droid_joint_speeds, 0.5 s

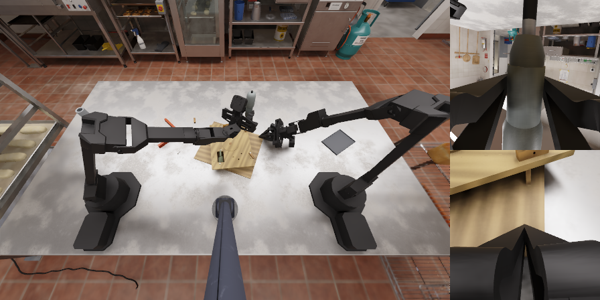R joints 29 13 134 97 33 -134, 350 -186 779, 19 72 -67, 97 -25 0, 0. L joints 71 34 81 -104 37 -63, 381 -105 937, 80 -56 -21, 57 82 -3, 29. Head 0 60. Camera -93 0 1412, 50 0 -87, 0 -100 0

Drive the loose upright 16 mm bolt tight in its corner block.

[0.00, 0.00, 0.00, 0.00, 0.00, 0.00, 1.00, 0.00, 0.00, 0.00, 0.00, 0.00, 0.00, 0.71, 0.00, 0.00]
